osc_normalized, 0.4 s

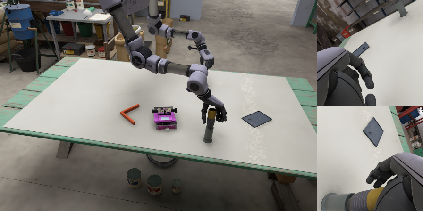R 603 -250 130, 16 -30 -94, 65 75 -13, 66, tips 15 7 124, 24 87 126, 5 87 125, -14 87 122, -36 87 110. L 419 269 123, 13 -11 -98, -76 63 -17, 1, tips 16 -35 108, 22 -58 110, 5 -43 74, -11 -40 66, -27 -38 59. Base. Camera 740 -1149 827, -35 74 -58, 90 43 1

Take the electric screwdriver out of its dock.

[0.001, -0.003, -0.065, 0.000, 0.000, 0.000, -0.37, 0.000, 0.000, 0.000, 0.000, 0.000, 0.000, 0.000, 0.000, 0.000, 0.000, 0.000, 0.000, 0.000, 0.000, 0.000, 0.000, 0.000, 0.000, 0.000, 0.000, 0.000, 0.98, 0.000, 0.000, 0.000, 0.000, 0.000, 0.000, 0.000, 0.000, 0.000, 0.000, 0.000, 0.000, 0.000, 0.000, 0.000, 0.000, 0.000, 0.000]
